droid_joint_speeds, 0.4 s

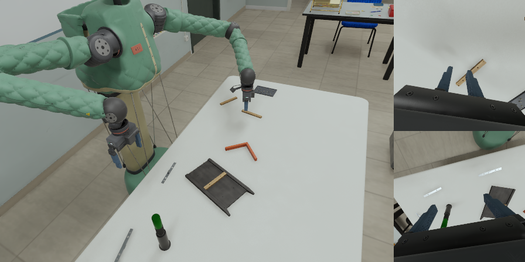R joints 22 109 -36 130 96 -69 29, 476 -566 331, 0 0 -100, 0 100 0, 110. L joints 62 49 -84 111 67 -82 -99, 680 210 94, 0 0 -100, -34 94 0, 32. Torso joints 771. Camera 1070 -1028 1011, -40 65 -65, 88 46 -8

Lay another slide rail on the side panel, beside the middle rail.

[0.00, -0.01, 0.00, -0.01, -0.01, 0.00, 0.00, 0.00, 0.04, 0.21, -0.12, 0.00, 0.02, 0.18, -1.19, 0.71, 0.003]
